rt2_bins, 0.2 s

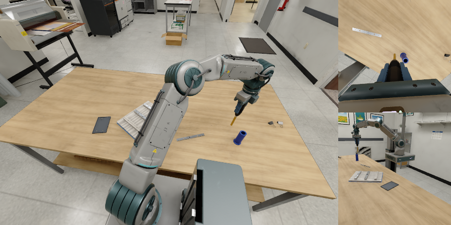R -334 -478 286, 0 0 -100, -75 -67 0, 29. Base. Head -80 47. Camera -63 71 786, 12 -67 -73, -98 -17 0

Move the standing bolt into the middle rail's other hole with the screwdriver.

0 165 127 123 129 129 138 210 128 128 128 128 128
